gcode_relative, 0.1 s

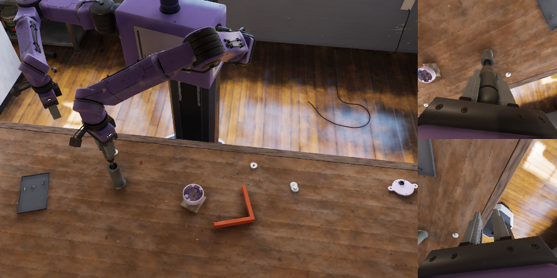R 374 -332 892, 1 1 -100, -65 -76 -1, 24. L 494 -32 967, -1 0 -100, -35 -94 0, 31. Base. Camera 1048 521 1923, -58 -22 -79, -36 93 0

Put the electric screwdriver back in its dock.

T2 G91 G1 X0.1 Y0.3 Z-8.0 A0.0 B0.0 C0.0 S1.1
